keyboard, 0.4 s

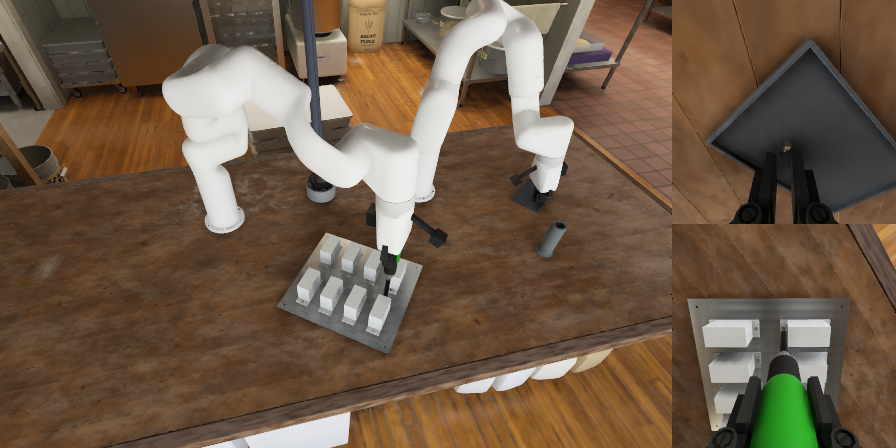R 126 641 541, 7 100 -3, -43 0 -91, 34. L 686 830 960, 18 98 1, -4 0 100, 11. Camera 1624, 0 71 70, 100 0 0

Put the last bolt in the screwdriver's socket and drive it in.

R> x34 L> f5 s1
